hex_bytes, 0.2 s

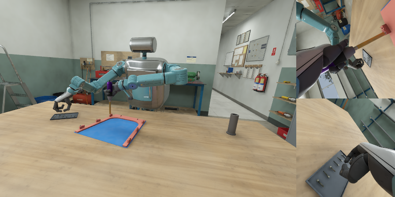R -546 322 834, 3 100 -8, -86 -1 -51, 0, tips 18 37 106, 18 57 108, 6 43 74. L -287 192 825, -83 38 -40, 42 -4 -91, 0, tips 65 -96 79, 21 -30 75, 5 -27 62. Base. Camera 353, 1 24 97, 100 -4 0

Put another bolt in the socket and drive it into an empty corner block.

800800800800800800FFF8008008008008008008008008007F380180B800800800FEB800800800800800800800800800800800800
